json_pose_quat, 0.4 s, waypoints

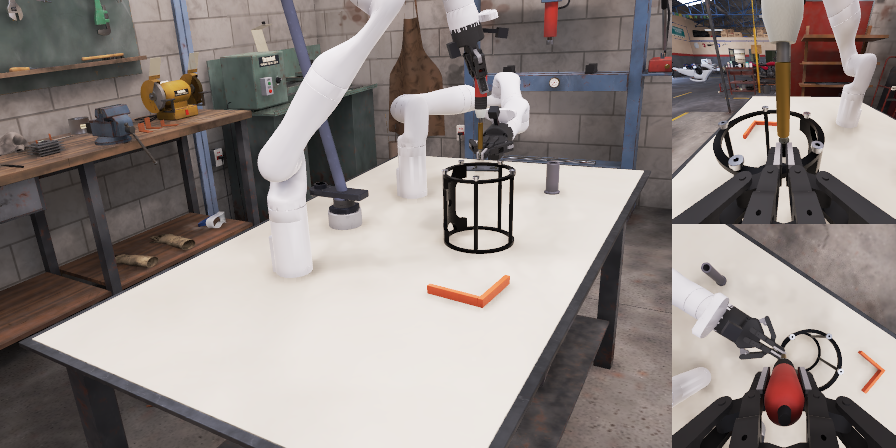R 380 97 400, 22 15 -96, 56 -83 0, 31. L 378 121 211, 2 -99 -15, -100 -2 0, 4. Camera 917 -1345 588, -54 77 -34, 83 55 -8
{"right": {"position": [0.380, 0.097, 0.400], "rotation": [0.040, -0.948, -0.289, -0.129], "gripper": 0.031}, "left": {"position": [0.378, 0.121, 0.211], "rotation": [0.459, 0.541, -0.530, 0.465], "gripper": 0.004}}

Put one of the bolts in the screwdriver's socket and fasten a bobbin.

{"right": {"position": [0.380, 0.096, 0.389], "gripper": 0.001}, "left": {"gripper": 0.000}}
